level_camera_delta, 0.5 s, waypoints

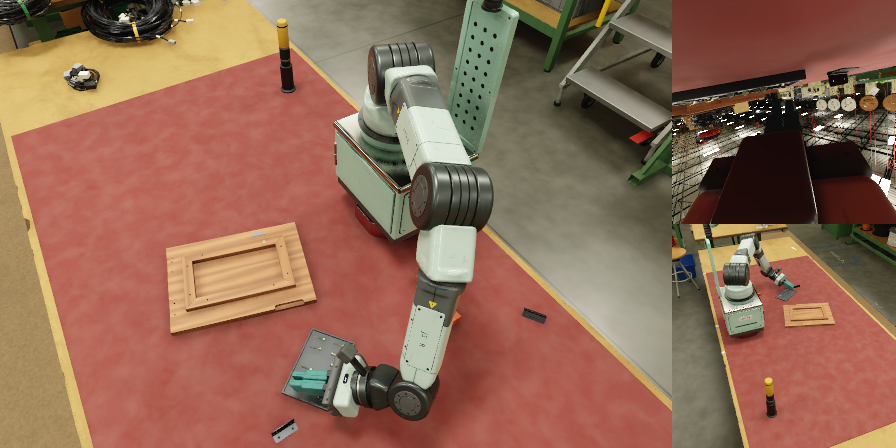R -77 888 381, -89 40 24, -26 0 -97, 6. Camera 1690, -1 76 65, 100 1 0

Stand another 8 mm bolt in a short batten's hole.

R489459565491512475494
